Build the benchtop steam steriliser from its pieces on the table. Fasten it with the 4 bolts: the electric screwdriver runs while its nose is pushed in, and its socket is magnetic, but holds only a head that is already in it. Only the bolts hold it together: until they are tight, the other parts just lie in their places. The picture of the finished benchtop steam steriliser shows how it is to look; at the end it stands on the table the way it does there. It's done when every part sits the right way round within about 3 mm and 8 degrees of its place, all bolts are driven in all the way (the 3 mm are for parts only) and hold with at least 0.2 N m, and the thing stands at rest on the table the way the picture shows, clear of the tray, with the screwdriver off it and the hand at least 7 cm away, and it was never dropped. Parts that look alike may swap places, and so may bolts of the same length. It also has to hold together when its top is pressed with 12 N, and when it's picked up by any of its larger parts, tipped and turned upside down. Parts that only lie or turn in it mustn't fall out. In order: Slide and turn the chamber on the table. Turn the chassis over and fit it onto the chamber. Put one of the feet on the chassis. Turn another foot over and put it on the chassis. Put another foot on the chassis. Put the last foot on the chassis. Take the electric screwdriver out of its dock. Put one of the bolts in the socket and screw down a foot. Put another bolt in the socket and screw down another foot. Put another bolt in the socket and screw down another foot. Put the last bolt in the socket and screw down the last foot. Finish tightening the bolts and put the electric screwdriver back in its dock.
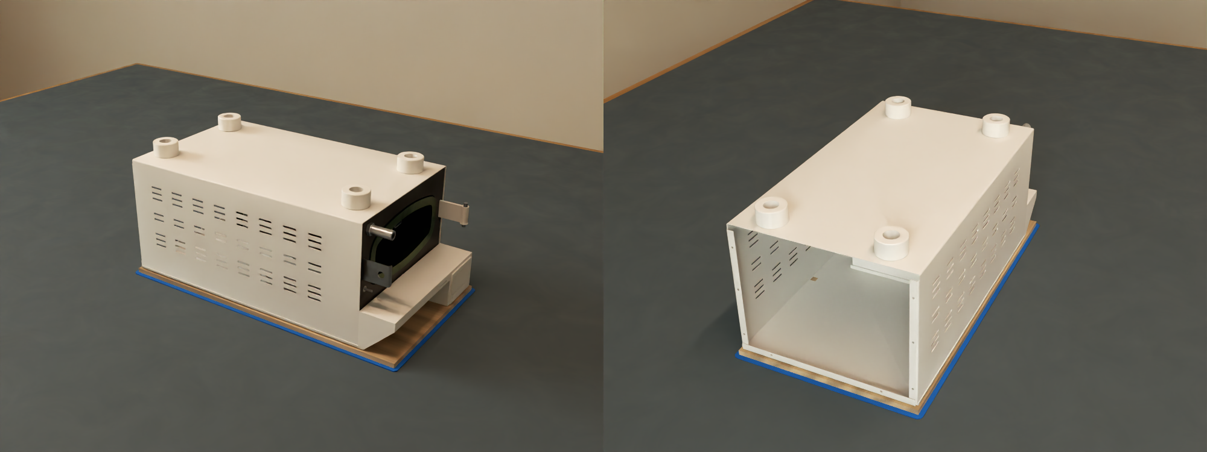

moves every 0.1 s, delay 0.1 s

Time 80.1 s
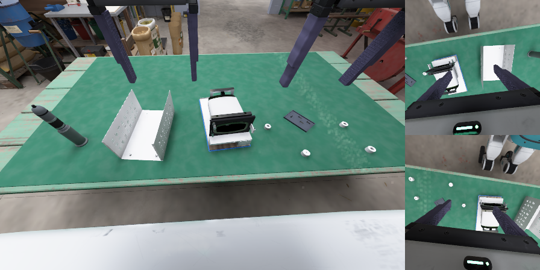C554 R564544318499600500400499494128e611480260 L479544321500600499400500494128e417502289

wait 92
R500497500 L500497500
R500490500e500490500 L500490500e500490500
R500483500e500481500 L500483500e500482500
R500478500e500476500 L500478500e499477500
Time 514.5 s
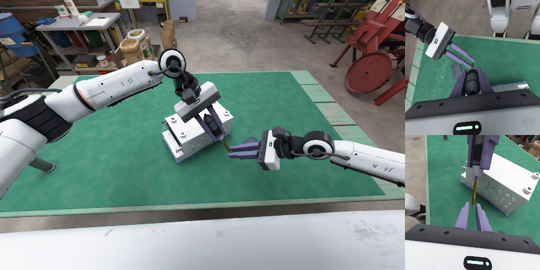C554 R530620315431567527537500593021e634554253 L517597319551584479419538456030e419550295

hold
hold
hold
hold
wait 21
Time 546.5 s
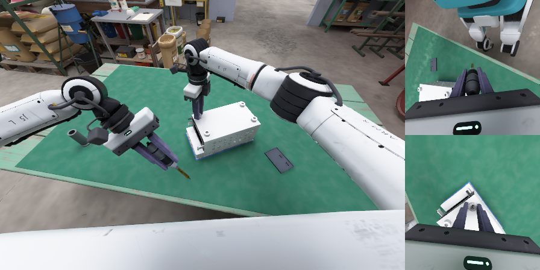C554 R497612358500600500541500591024e551545306 L477599293551583479419539456030e381551266

hold
hold
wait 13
R500500499
R501499499
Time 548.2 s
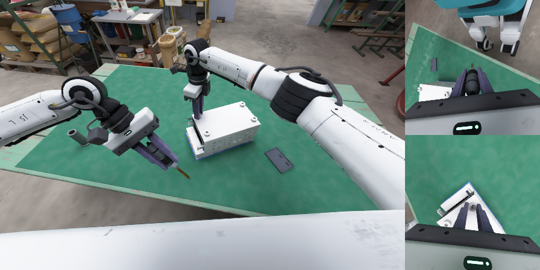C554 R497612358500600500541500591024e551545306 L477599293551583479419539456030e381551266

R501499498
R501500498
R500501498
R500501499
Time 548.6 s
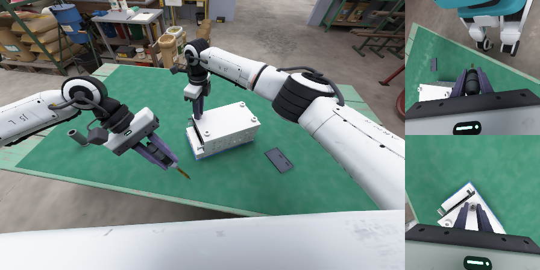C554 R497612357500600500541500591024e552545306 L477599293551583479419539456030e381551266

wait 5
R500500500500500500515
R500500500500500500509
hold
hold
hold
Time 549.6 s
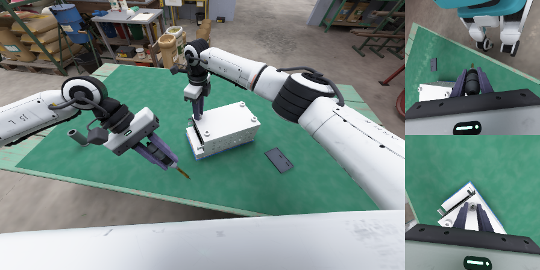C554 R497612357500600499541500591033e552545306 L477599293551583479419539456030e381551266

hold
hold
hold
hold
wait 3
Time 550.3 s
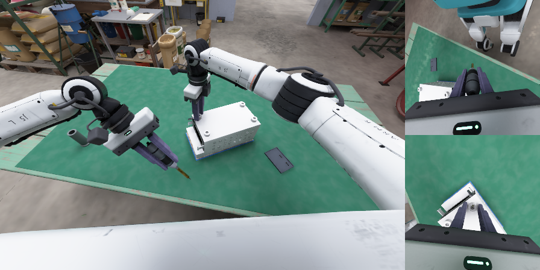C554 R497612357500600500541500591033e552545306 L477599293551583479419539456030e381551266

hold
hold
hold
hold
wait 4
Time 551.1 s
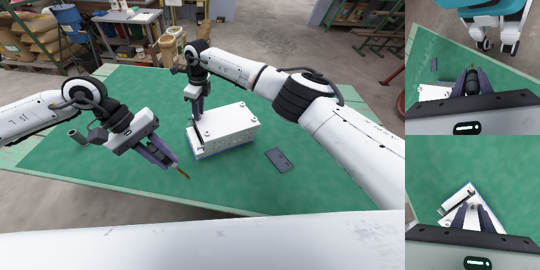C554 R497612357500600500541500591033e552545306 L477599293551583479419539456030e381551266

hold
hold
hold
hold
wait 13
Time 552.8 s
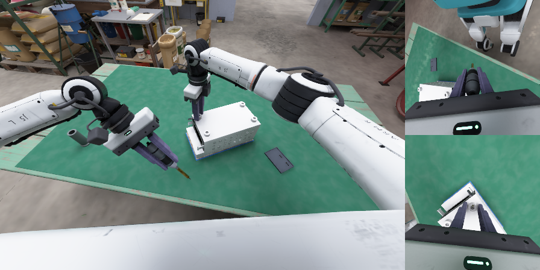C554 R497612357500600500541500591033e552545306 L477599293551583479419539456030e381551266

hold
hold
hold
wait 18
R500498500
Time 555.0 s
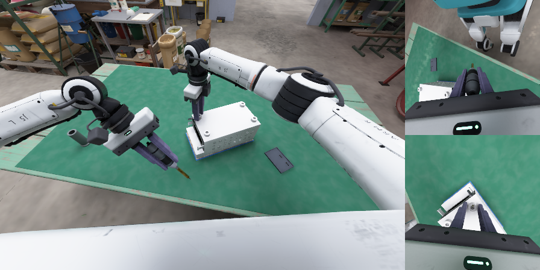C554 R497612357500600500541500591033e552545306 L477599293551583479419539456030e381551266

R500495500
R501495500
R501496500
R501498500
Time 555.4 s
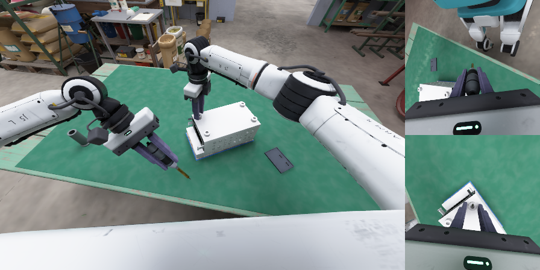C554 R498610357500600500541500591033e553544306 L477599293551583479419539456030e381551266

hold
hold
R500500500
hold
hold
R500500500500500500467
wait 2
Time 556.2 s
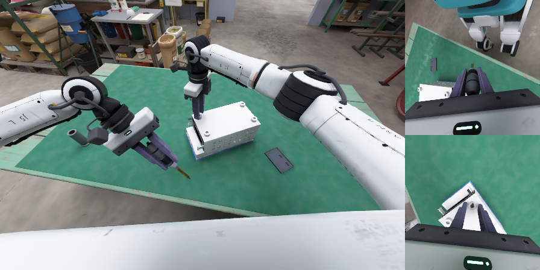C554 R498610357500600499541500591033e553544306 L477599293551583479419539456030e381551266

hold
hold
hold
hold
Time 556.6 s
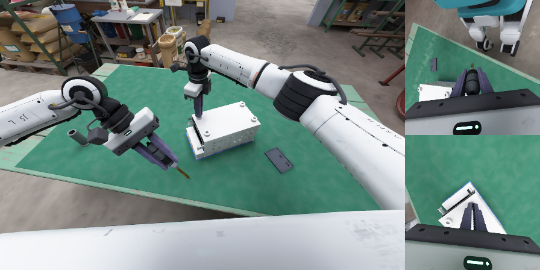C554 R498610357500600499541500591006e553544306 L477599293551583479419539456030e381551266

hold
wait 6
R500499500
R500495500
R500492500
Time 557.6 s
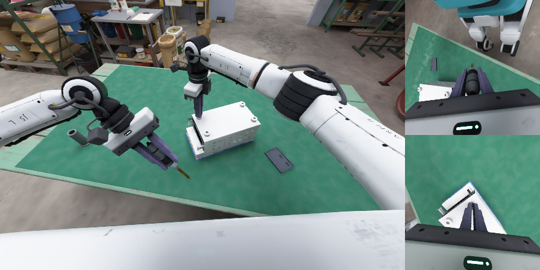C554 R498610357500600499541500591006e553544306 L477599293551583479419539456030e381551266

R500490500
R500489500
R500487500
R500488500
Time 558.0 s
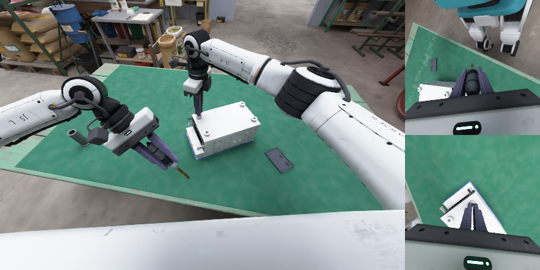C554 R498605357500600500541500591006e553541307 L477599293551583479419539456030e381551266

R500493500
hold
hold
hold
hold
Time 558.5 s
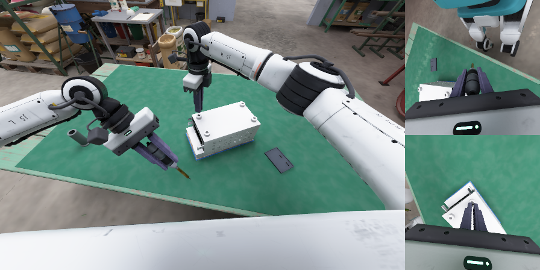C554 R498603357500600499541500591006e553540307 L477599293551583479419539456030e381551266

hold
hold
hold
hold
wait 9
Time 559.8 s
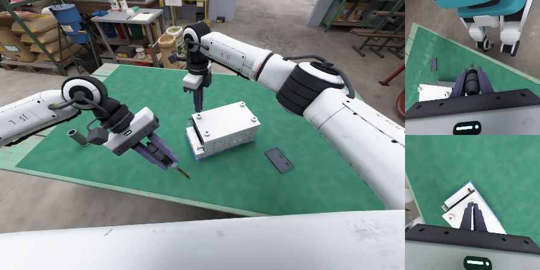C554 R498603357500600499541500591006e553540307 L477599293551583479419539456030e381551266

hold
hold
hold
hold
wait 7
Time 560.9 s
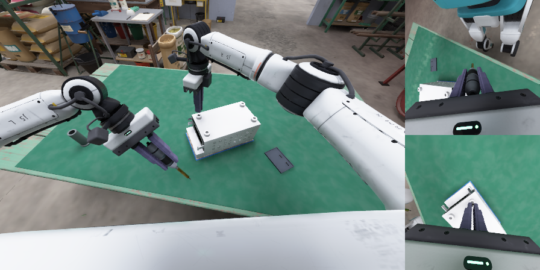C554 R498603357500600499541500591006e553540307 L477599293551583479419539456030e381551266

hold
hold
hold
hold
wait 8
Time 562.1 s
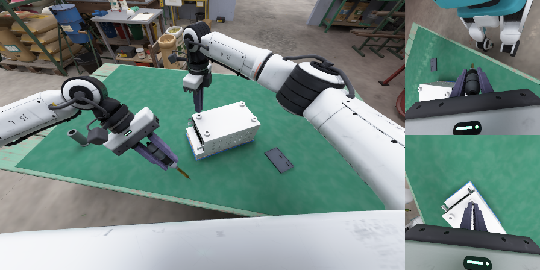C554 R498603357500600499541500591006e553540307 L477599293551583479419539456030e381551266

hold
hold
hold
hold
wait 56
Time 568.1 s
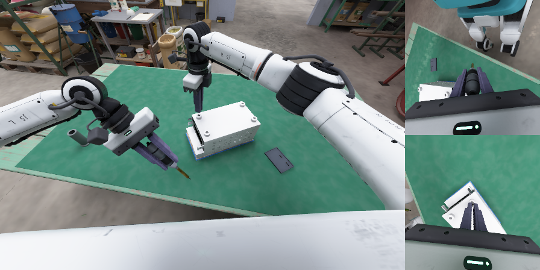C554 R498603357500600499541500591006e553540307 L477599293551583479419539456030e381551266

hold
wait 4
R502500499 L500499501
R511499495499499498500 L503494507500497502500
R522497491498498496500 L506489515500493504500
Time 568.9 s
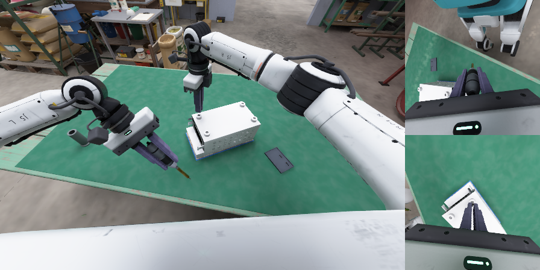C554 R500602356501600499540500592006e555540307 L478598294551584480419538454030e382550267

R534495486498497493500 L509484523499490506500
R542494481497496492500 L510481529499488508500
R547494479497496491500 L511479533499486508500
R550494478496496490500e537485498 L511479533500486508500
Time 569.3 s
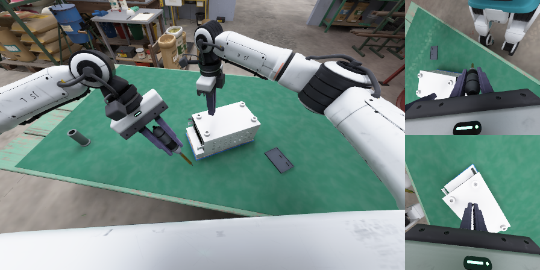C554 R517600349513599497535498594006e569540307 L482590306544589487425528440030e389546278

R550497477496497490500e536478496 L510481533500486509500e525481524
R549500477496497491500e533480494 L509483533499485509500
R547507478496496491500 L510485534500485508500
R546516479496496491500e527495492 L510490533500486509500
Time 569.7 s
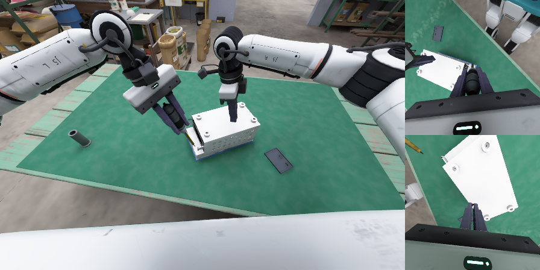C554 R538603339527596494529498596006e585535305 L486584321533594494437517424030e401538289

R545521481497497492500e526495491 L510491534499486509500
R545523482497497493500 L510492534500485508500e534487516
R542527482497497493500 L509496532500485509500
R539529483498497493500 L509499532500486509500
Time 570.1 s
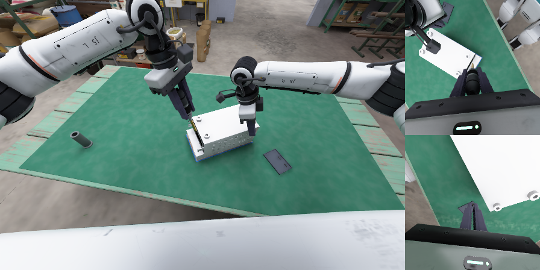C554 R558615331538592491524499597006e596537300 L491584336520598498454508412030e417534296

R536529484498497493500 L509501533500486509500
R535529484498498494500 L509502531500486508500
R536531484498498494500 L509502529500486508500
R537533484498497494500 L508502526500488507500
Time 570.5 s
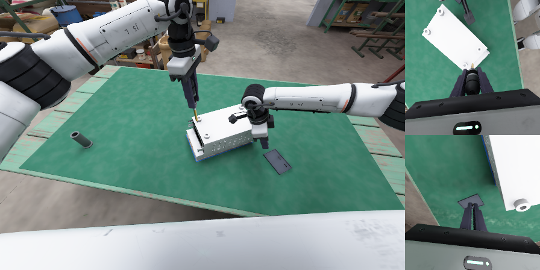C554 R574629324547588490520500598006e603542296 L495584349507600499474501404030e436529300

R536531485499497494500 L506502521500491506500
R533526486499497495500 L503502514501494504500e528500498
R526519488499498496500e510508494 L502500507
R517513491499499497500
